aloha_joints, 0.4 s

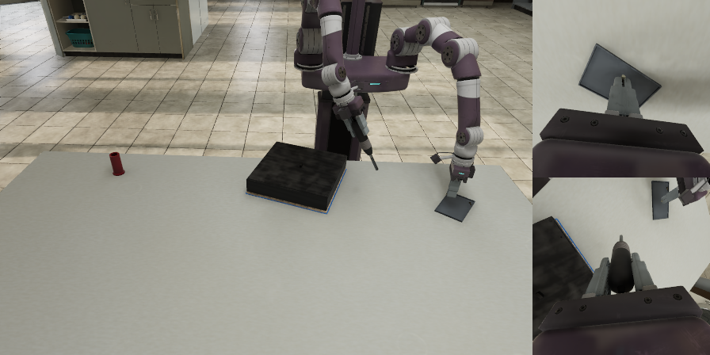R joints -10 9 56 82 55 34 -5, 435 -20 252, 9 48 -87, 51 73 46, 35. L joints 18 64 25 66 4 23 53, 509 324 54, 6 -1 -100, -96 27 -6, 2. Torso joints 801. Base. Camera 1649 -280 877, -82 -4 -56, -6 100 0
[0.306, 1.110, 0.428, 1.144, 0.069, 0.405, 0.929, 0.02, -0.169, 0.156, 0.981, 1.435, 0.956, 0.600, -0.079, 0.37, 0.801, 0.000, 0.000, 0.000]

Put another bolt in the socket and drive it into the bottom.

[0.248, 1.017, 0.588, 1.168, 0.776, 0.470, 0.476, 0.00, -0.167, 0.152, 0.983, 1.436, 0.959, 0.602, -0.084, 0.26, 0.802, 0.000, 0.000, 0.000]
